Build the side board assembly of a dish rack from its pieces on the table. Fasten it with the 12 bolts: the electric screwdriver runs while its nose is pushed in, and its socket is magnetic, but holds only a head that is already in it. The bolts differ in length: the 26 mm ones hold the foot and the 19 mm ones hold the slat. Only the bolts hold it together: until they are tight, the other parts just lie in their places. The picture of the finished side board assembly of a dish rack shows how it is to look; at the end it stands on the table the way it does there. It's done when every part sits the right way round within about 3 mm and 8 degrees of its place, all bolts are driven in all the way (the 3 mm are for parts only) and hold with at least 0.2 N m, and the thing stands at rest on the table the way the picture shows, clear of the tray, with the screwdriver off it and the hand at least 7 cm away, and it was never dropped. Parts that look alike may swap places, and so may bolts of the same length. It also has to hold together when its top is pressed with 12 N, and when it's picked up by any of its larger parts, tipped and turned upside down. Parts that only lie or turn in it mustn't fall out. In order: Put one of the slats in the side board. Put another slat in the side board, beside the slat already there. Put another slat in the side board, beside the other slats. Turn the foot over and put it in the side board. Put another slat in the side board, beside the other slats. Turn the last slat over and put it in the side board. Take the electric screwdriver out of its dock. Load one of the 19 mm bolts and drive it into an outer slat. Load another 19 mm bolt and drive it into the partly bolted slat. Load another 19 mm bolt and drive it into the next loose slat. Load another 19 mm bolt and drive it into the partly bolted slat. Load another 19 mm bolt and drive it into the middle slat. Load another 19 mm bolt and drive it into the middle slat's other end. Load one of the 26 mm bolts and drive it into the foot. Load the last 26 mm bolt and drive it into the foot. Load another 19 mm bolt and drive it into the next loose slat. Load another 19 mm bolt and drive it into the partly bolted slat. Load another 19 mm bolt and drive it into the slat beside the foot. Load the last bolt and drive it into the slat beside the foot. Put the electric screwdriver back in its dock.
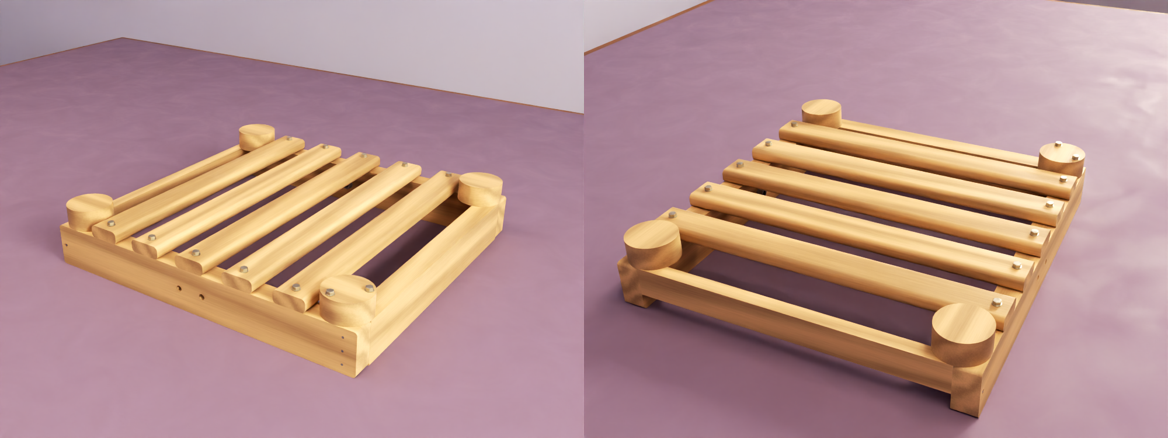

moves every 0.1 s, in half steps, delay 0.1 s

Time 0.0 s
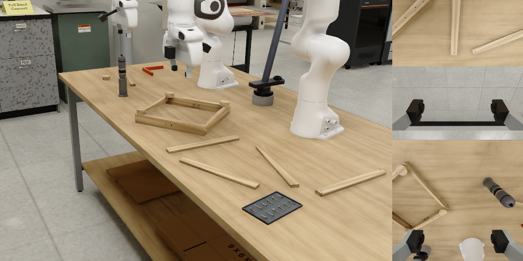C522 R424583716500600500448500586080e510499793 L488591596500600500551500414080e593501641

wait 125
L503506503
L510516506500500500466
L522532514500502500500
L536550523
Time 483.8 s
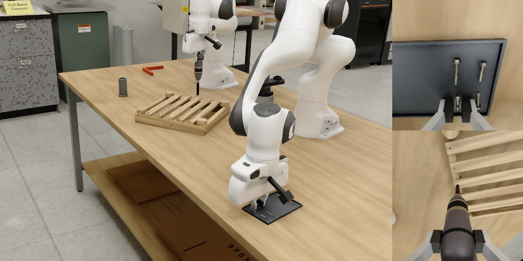C522 R504608712500600500442500418035e533498812 L545661508500600500422500438009e586536588

R500508500
R499508502
R499510502
R502510501
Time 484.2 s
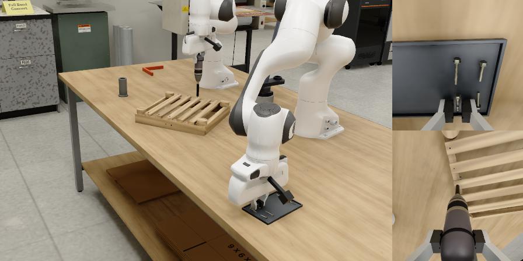C522 R504609712500600500442500418035e533498811 L545661508500600500422500438009e586536588

R502508501
hold
hold
hold
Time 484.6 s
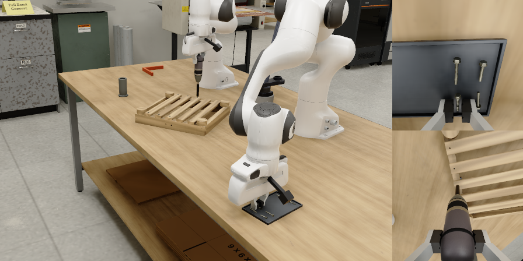C522 R504610712500600500442500418035e532498811 L545661508500600500422500438009e586536588

R500508500
hold
hold
hold
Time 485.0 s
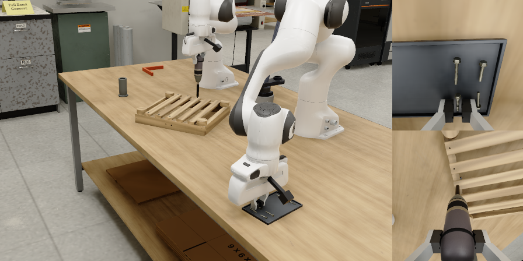C522 R504610712500600500442500418035e532498810 L545661508500600500422500438009e586536588

hold
R502508501
hold
hold
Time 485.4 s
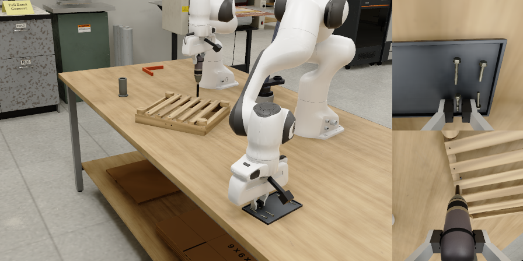C522 R504610712500600500442500418035e532498810 L545661508500600500422500438009e586536588

hold
hold
hold
hold
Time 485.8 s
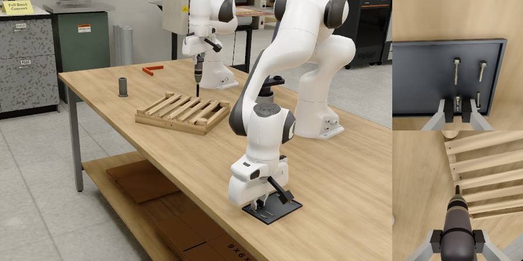C522 R504610712500600500442500418035e532498810 L545661508500600500422500438009e586536588

R499508502
hold
hold
hold
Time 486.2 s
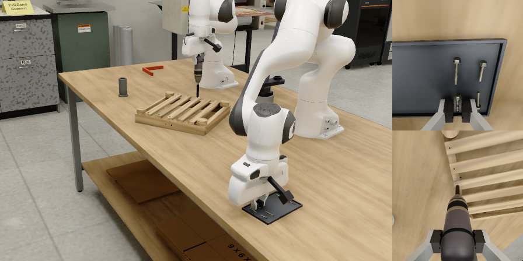C522 R504610712501600500442500418035e532498810 L545661508500600500422500438009e586536588

hold
hold
hold
hold
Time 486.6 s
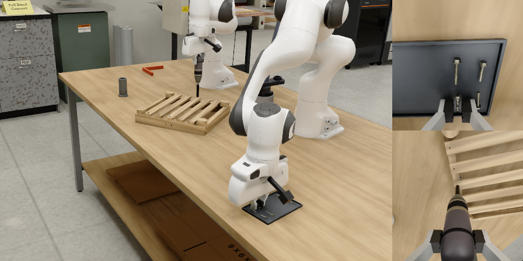C522 R504610712500600500442500418035e532498810 L545661508500600500422500438009e586536588

R500508500
hold
hold
hold
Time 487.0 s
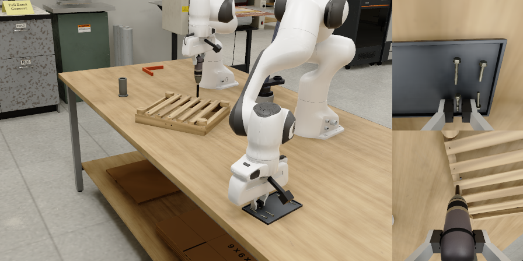C522 R504610712500600500442500418035e532498810 L545661508500600500422500438009e586536588

hold
hold
hold
L500500500500500500503
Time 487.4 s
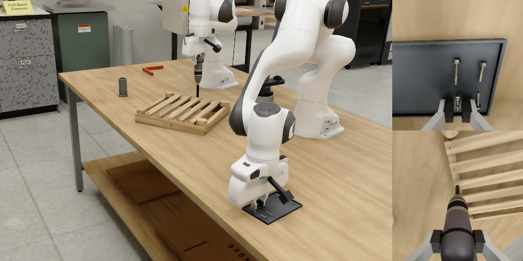C522 R504611712500600500442500418035e532498810 L545661508500600500422500438009e586536588

L500500500500500500503
L500500500500500500503
L500500500500500500503
L500500500500500500494
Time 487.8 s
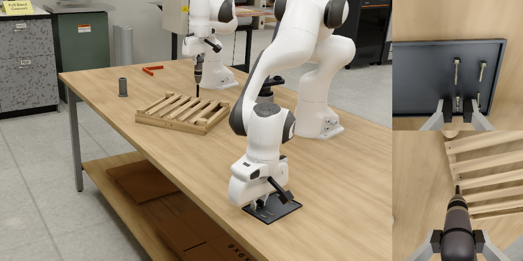C522 R504611712500600500442500418035e532498810 L545661508500600500422500438012e586536588

hold
L500500500500500500495
hold
R502506501
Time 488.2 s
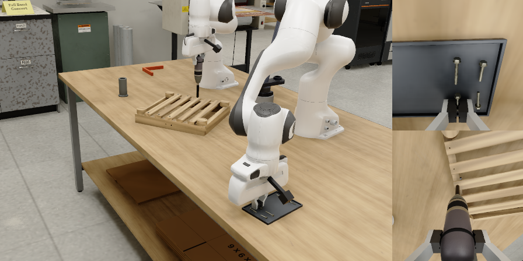C522 R504611712500600500442500418035e532498810 L545661508500600500422500438002e586536588

hold
hold
L500492500
L499484504502498501500
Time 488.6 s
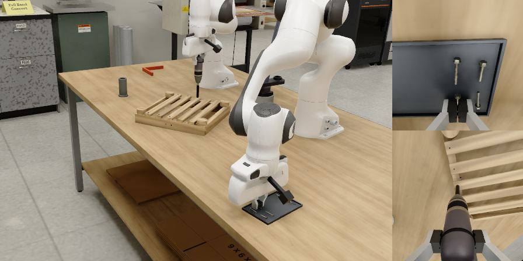C522 R504611712500600500442500418035e532498810 L545661508500600500422500438001e586536588

R500506500 L495470515506488502500
L492460533513474503500
L486452556523456504500
L481450576532442506500
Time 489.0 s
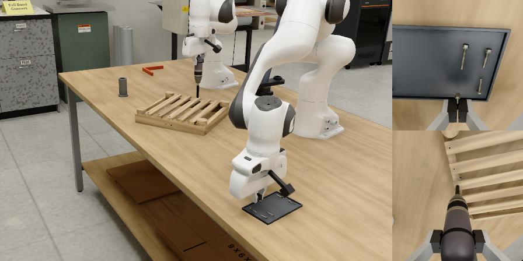C522 R504611712500600500442500418035e532498810 L544656511498600505428502431001e587532591

L478454592541434504500
R500506503 L477456599547428501500
L474462607551426496500
L472464608553426491500
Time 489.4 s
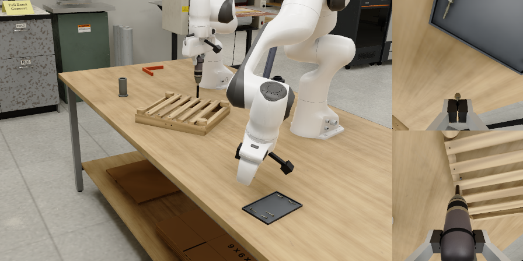C522 R504611712500600500443500418035e532498810 L540646529488595527467522408001e590523597

R500506500500500500500 L472468608558430484500
L472470608562432480500
L472474611565434474500
L471474613566436470500
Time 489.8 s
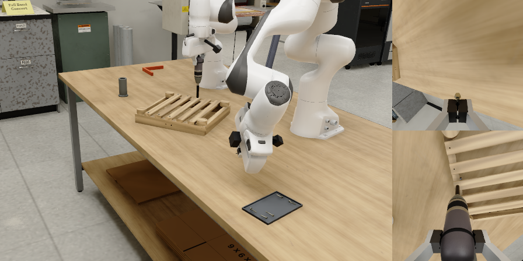C522 R504611712500600500443500418035e532498810 L535639552476581553519558421001e591518602

L471476613568442464500
L473478614571448461500
L474482612574454458500
R502508501 L475486611575458454500
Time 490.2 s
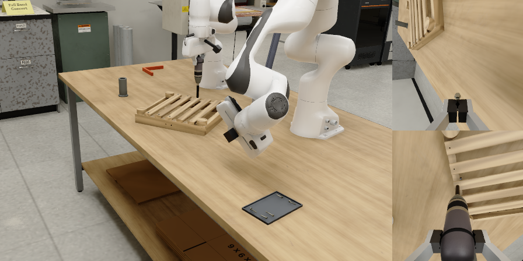C522 R504611712500600500443500418035e532498810 L528634578464554576566572480001e590516605

L474490612577466451500
L472492611576472449500
L474498610576480449500
L475504602570486452500
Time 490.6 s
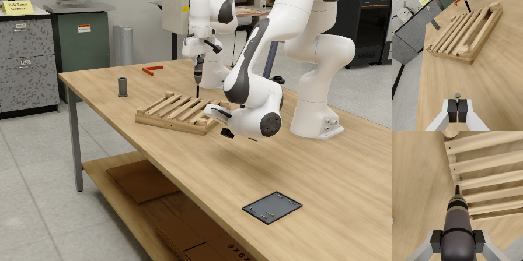C522 R504611712500600500443500418035e532498809 L523632598459527587585546526001e588518604

L477508591558492460500
L478506574541496472500
L484504549523498486500
R500504500 L489502528511498494500
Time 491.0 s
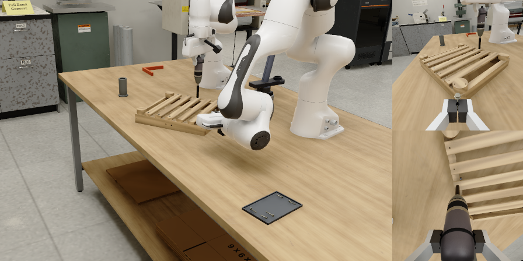C522 R504611712500600500443500418035e532498809 L518632617457503590590504543001e582523601

R500500500 L494500510
R500494500
R502496501500496500500 L500500500
R500498500500492500500
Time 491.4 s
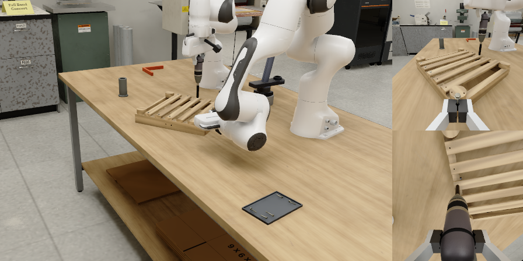C522 R504610712500600500443500418035e532498810 L517633621456499590590500544001e581524601

R500490500500492500500
R500484500
R500480500
R500486500
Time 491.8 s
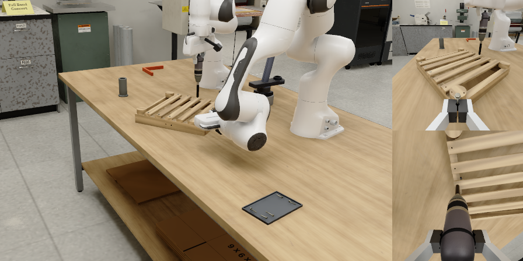C522 R504609713500600500446500416035e532498811 L517633621456500590590500544001e581524601

R500492500
hold
hold
hold
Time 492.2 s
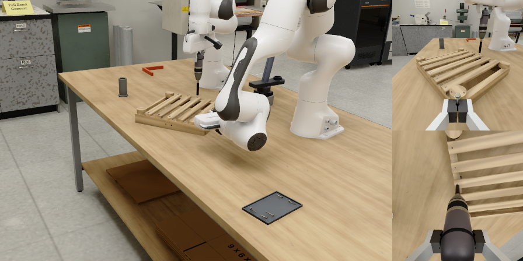C522 R504607713500600500446500416035e533498812 L517633621456500590590500544001e581524601

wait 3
R500496500
R501490498
R502482494
R503474481
R505468464500498500500
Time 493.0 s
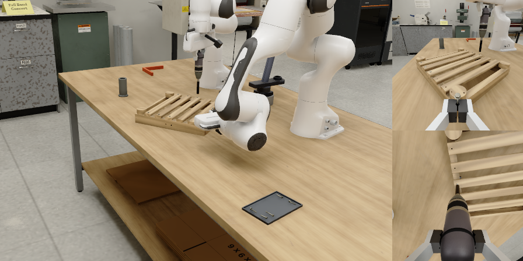C522 R505604711500600500446500416035e533498813 L517633621456500590590500544001e581524601

R507466443
R510468427498496499500
R512474413500496500500
R512476404500494500500
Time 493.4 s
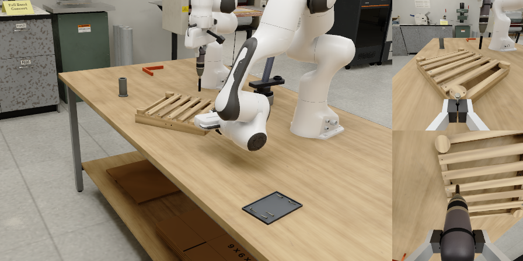C522 R507598696500600500448500414035e529498803 L517633621456500590590500544001e581524601

R511476401
R510476400497496500500
R513476400497494500500
R513478400498494499500
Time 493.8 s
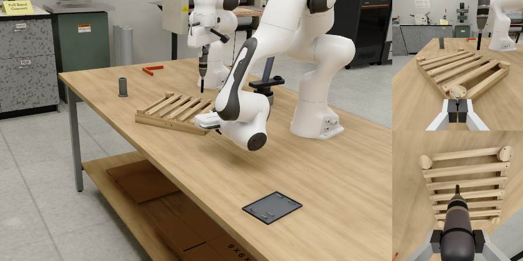C522 R509594678500600501451501413035e523499791 L517633621456500590590500544001e581524601

R514476398498494499500
R514476398
R516476400497496500500
R514478401497494500500
